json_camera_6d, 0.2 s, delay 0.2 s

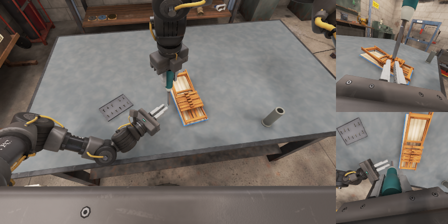R 4 -113 554, 0 52 85, 82 -48 30, 35. L -19 -15 680, 70 -58 41, 71 59 -39, 10. Base. Head 0 58. Camera 669, 0 -53 -85
{"right": {"position": [0.004, -0.113, 0.554], "rotation": [-0.565, -0.705, 0.428, 0.825, -0.482, 0.296], "gripper": 0.035}, "left": {"position": [-0.019, -0.015, 0.680], "rotation": [0.016, -0.562, -0.827, 0.710, 0.588, -0.387], "gripper": 0.010}, "base": [0.000, 0.000, 0.000], "head": [-0.002, 1.012]}

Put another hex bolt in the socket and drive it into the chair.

{"right": {"position": [0.003, -0.113, 0.553], "rotation": [-0.566, -0.706, 0.427, 0.824, -0.484, 0.293], "gripper": 0.000}, "left": {"position": [-0.084, -0.008, 0.683], "rotation": [0.017, -0.827, -0.562, 0.744, 0.386, -0.545], "gripper": 0.015}, "base": [0.000, 0.000, 0.000], "head": [-0.002, 1.013]}
